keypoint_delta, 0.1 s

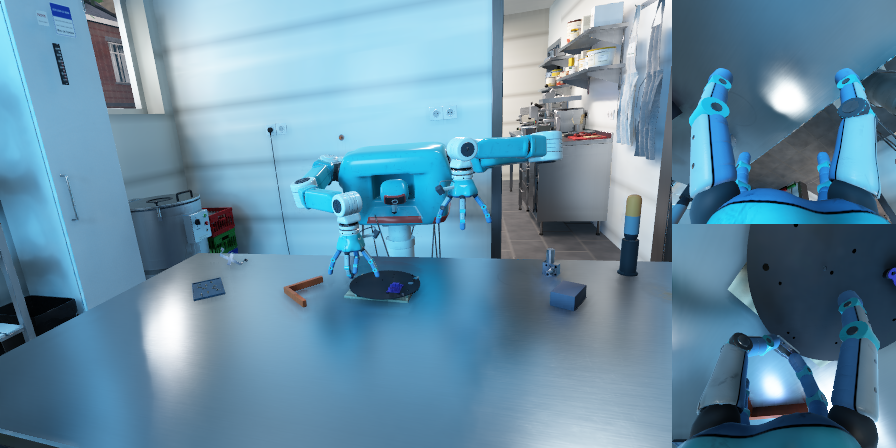R 12 440 1119, 0 100 -1, -37 0 -93, 19, tips 0 -16 122, 75 0 122, 0 17 122, -75 0 122. L 359 316 1161, 0 100 0, -95 0 31, 126, tips 0 73 123, 73 0 123, 0 -73 123, -73 0 123. Base. Camera 483, -2 24 97, 100 9 0

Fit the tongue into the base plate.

R500497499494500486505500513t500509496i500500500m500486492r500500499 L500497500499501499499501499 B500500500
